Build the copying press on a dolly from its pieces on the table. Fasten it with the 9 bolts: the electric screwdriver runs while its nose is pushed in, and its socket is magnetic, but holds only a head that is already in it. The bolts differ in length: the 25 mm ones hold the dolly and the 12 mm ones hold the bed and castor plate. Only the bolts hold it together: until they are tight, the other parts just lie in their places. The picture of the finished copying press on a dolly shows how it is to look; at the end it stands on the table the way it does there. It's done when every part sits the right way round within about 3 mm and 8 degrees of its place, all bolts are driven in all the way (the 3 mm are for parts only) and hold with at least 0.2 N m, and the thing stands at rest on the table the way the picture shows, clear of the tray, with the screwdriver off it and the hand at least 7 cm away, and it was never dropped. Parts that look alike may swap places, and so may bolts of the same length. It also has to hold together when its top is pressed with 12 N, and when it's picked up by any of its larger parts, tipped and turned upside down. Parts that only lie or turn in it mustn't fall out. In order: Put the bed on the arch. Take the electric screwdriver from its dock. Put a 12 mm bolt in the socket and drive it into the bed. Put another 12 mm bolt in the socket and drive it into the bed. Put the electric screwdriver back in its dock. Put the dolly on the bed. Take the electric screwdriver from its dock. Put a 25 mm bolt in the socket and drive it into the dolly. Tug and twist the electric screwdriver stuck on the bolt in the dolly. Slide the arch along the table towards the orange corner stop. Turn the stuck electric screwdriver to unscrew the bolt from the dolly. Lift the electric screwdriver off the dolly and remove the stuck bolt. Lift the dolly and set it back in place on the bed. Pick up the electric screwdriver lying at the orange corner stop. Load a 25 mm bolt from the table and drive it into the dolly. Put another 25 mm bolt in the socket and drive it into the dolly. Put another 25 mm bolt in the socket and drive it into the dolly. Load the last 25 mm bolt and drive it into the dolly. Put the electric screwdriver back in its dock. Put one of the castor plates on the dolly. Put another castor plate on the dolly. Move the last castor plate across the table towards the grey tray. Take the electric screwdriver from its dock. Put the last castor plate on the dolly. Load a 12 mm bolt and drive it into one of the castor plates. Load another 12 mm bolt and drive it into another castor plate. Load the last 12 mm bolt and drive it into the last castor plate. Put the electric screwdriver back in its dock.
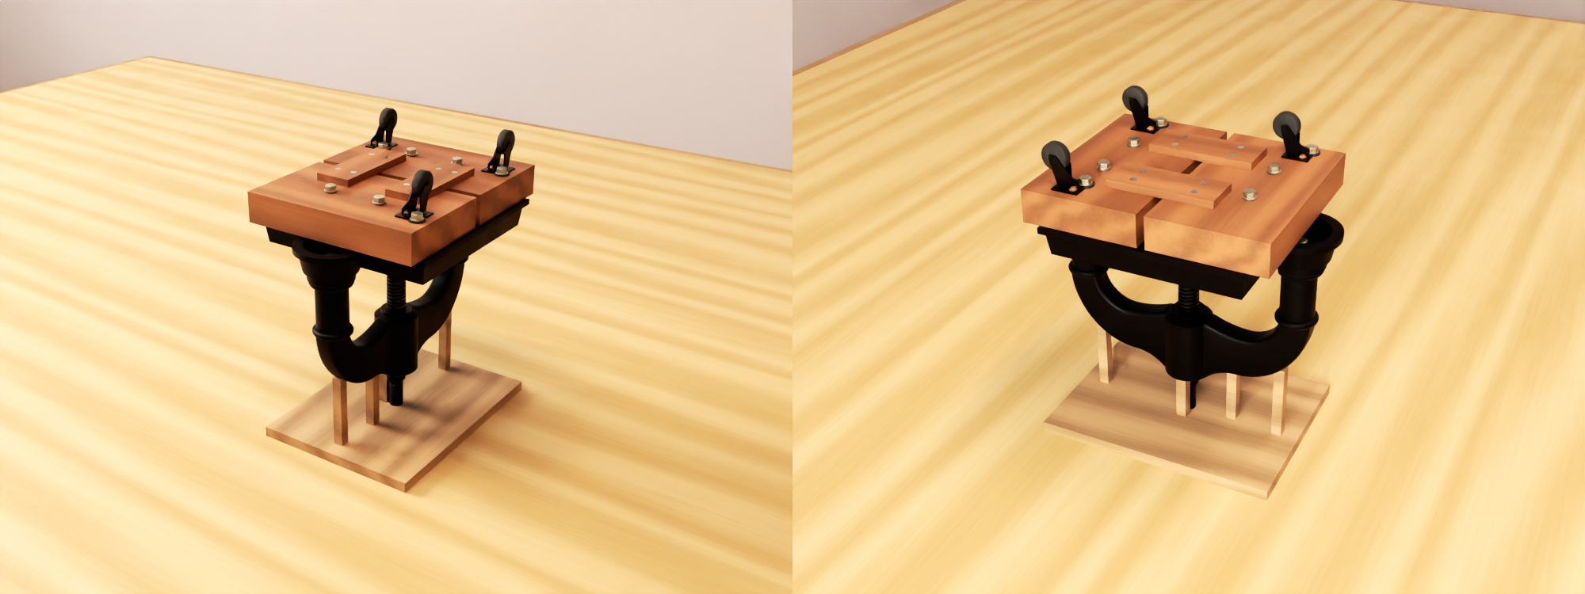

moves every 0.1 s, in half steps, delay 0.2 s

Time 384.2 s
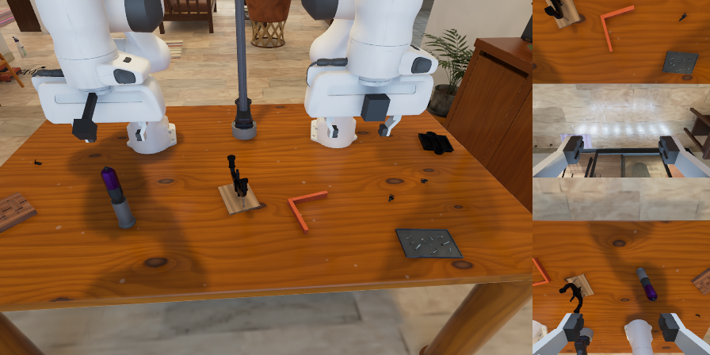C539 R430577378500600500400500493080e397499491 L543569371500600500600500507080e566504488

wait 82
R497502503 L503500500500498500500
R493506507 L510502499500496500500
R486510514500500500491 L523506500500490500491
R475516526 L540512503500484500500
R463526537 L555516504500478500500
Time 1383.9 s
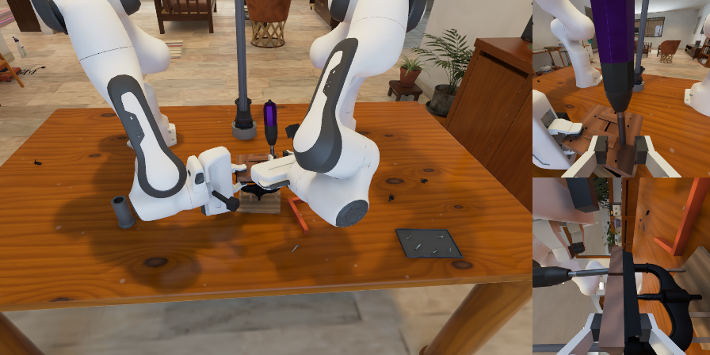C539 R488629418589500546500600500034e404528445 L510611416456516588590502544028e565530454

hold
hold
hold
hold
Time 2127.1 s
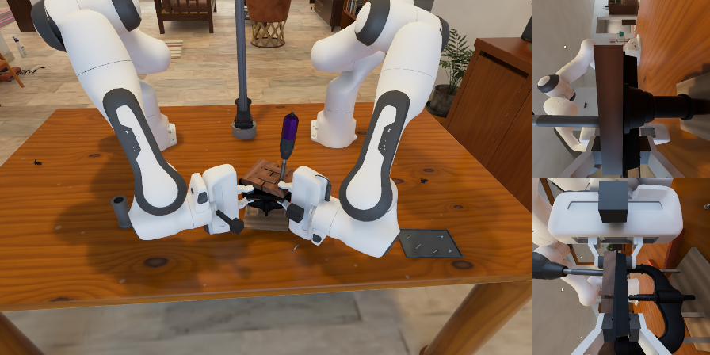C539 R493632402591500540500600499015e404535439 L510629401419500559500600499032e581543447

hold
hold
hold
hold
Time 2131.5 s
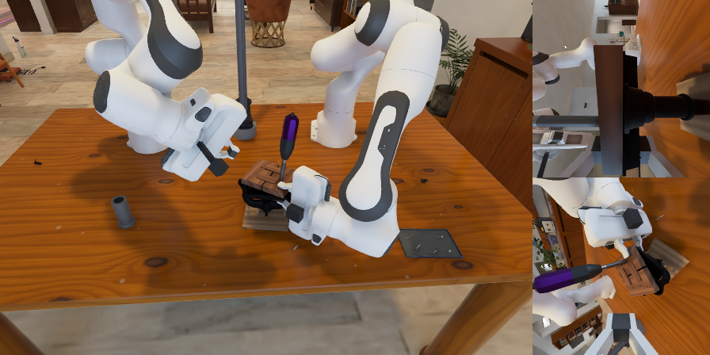C539 R485594396569566530436575481000e404505475 L510629401419500559500600499032e581543447

R525438506487502533500
R527438507487502533500
R527440507487502533500
R527440507487502533500
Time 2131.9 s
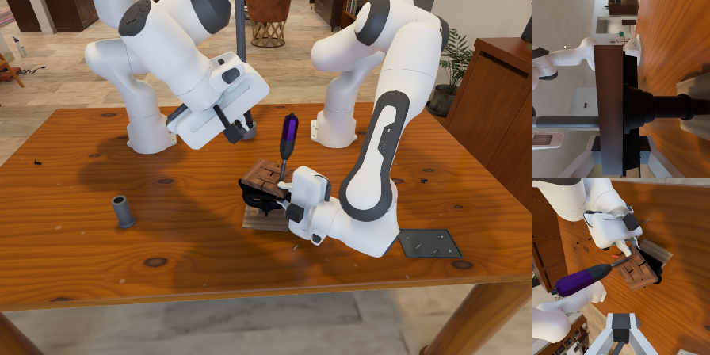C539 R490581397550584522420555477000e405502483 L510629401419500559500600499032e581543447

R530444507487504533500
R535450507487504533500
R537464508486502531500
R534480508486502531500
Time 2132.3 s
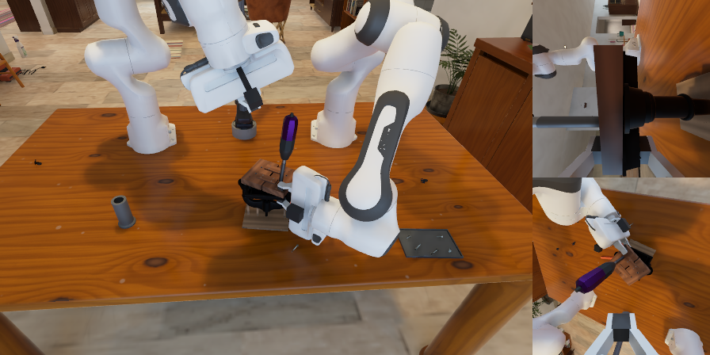C539 R496568398528595512408530475000e407502485 L510629401419500559500600499032e581543447

R527500507487502527500
R523518506490502521500
R514526503493502516500
R510528501496500510500
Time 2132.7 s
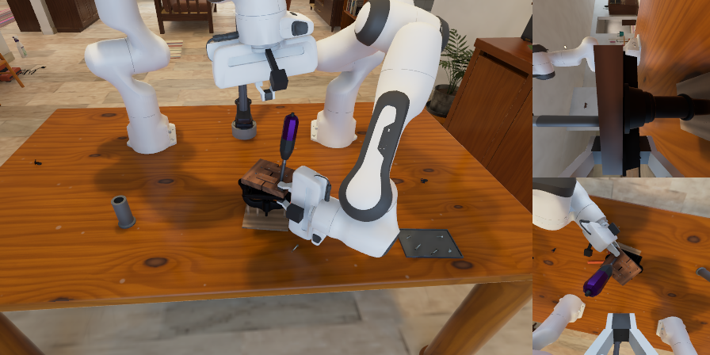C539 R503565399507600502403507475000e412504482 L510629401419500559500600499032e581543447

R503518500499500504500
R501512501
hold
R500502500
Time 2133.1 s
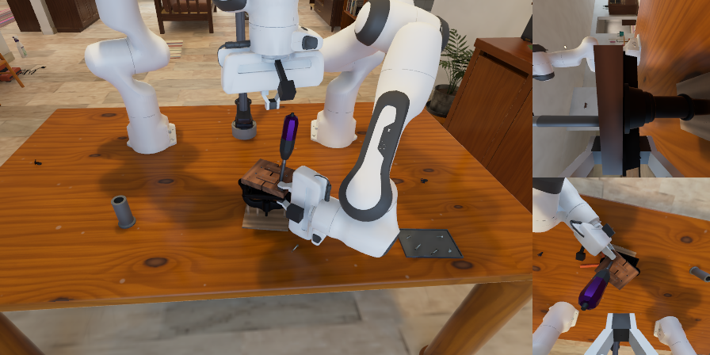C539 R505570400500600500403500476000e415506479 L510629401419500559500600499032e581543447

hold
hold
hold
hold
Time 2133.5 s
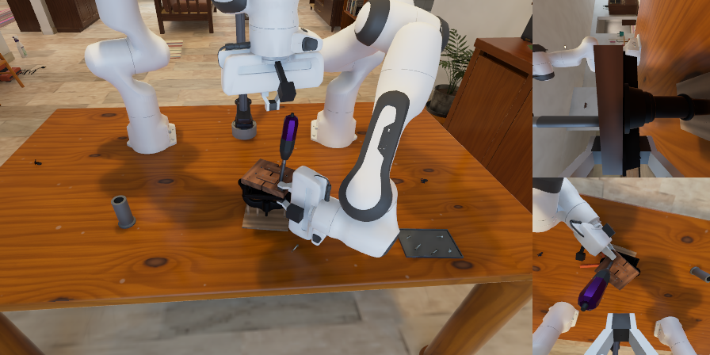C539 R505571400500600500403500476000e415506479 L510629401419500559500600499032e581543447

hold
hold
hold
hold
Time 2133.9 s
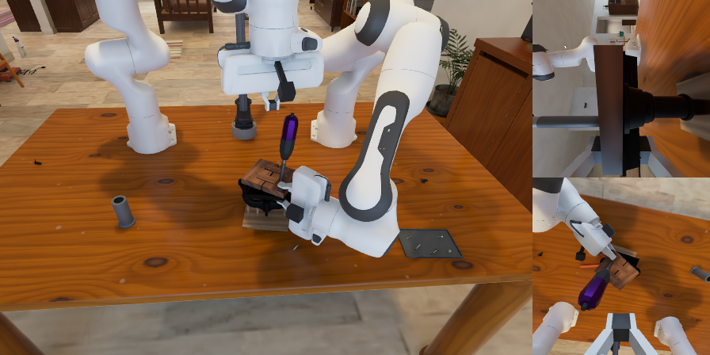C539 R505571400500600500403501476000e415506479 L510629401419500559500600499032e581543447

hold
hold
hold
hold
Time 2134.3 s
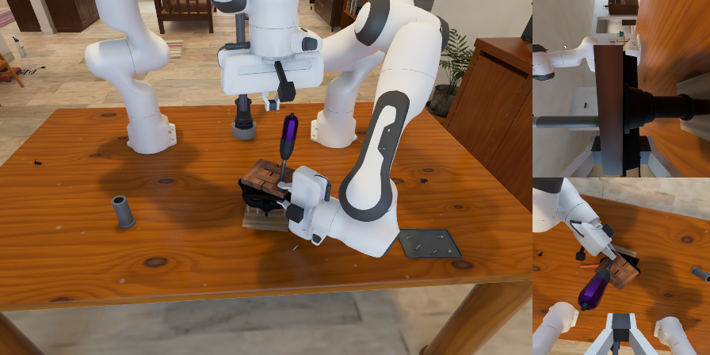C539 R505571400500600500403501476000e415506479 L510629401419500559500600499032e581543447

hold
hold
hold
hold
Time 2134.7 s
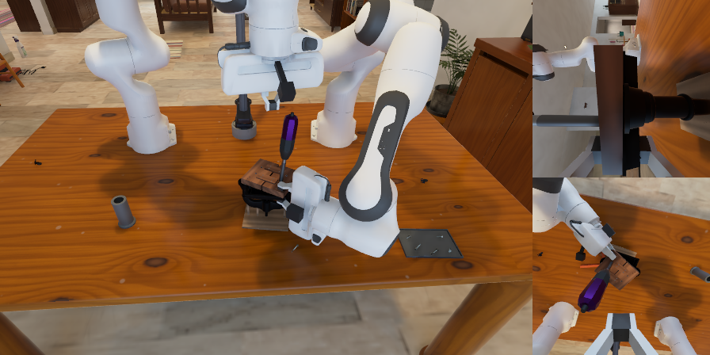C539 R505571400500600500403501476000e415506479 L510629401419500559500600499032e581543447

hold
hold
hold
hold
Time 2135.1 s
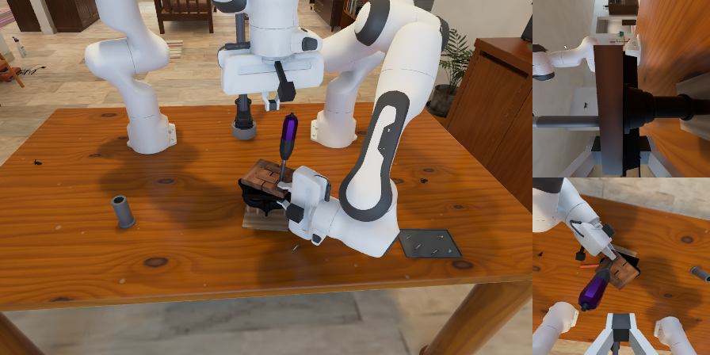C539 R505571400500600500403501476000e415506479 L510629401419500559500600499032e581543447

hold
hold
hold
hold
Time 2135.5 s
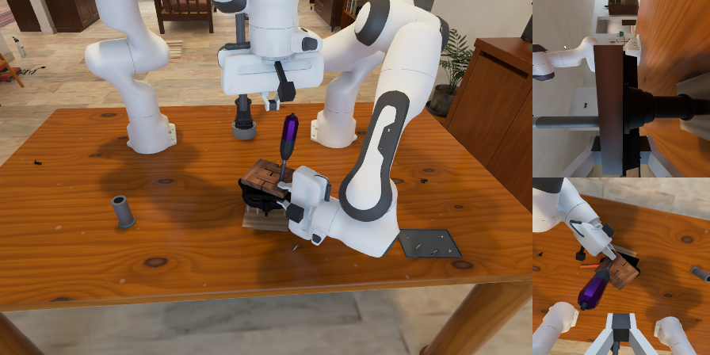C539 R505571400500600500403501476000e415506479 L510629401419500559500600499032e581543447

hold
hold
hold
hold
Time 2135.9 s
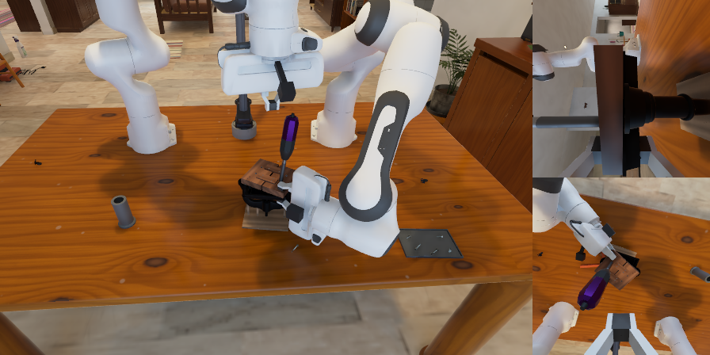C539 R505571400500600500403501476000e415506479 L510629401419500559500600499032e581543447

hold
hold
hold
hold
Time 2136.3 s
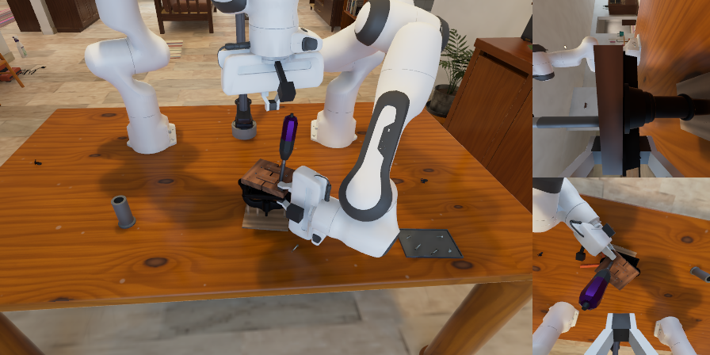C539 R505571400500600500403501476000e415506479 L510629401419500559500600499032e581543447

hold
hold
hold
hold
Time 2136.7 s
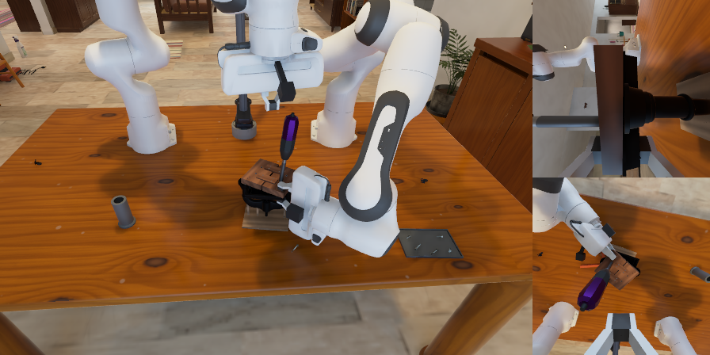C539 R505571400500600500403501476000e415506479 L510629401419500559500600499032e581543447

hold
hold
hold
hold
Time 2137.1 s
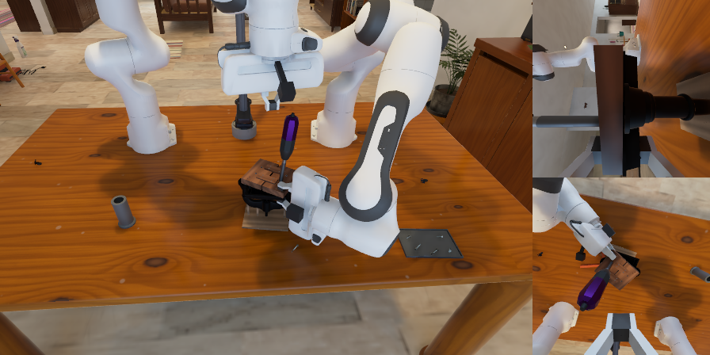C539 R505571400500600500403501476000e415506479 L510629401419500559500600499032e581543447

hold
hold
hold
hold
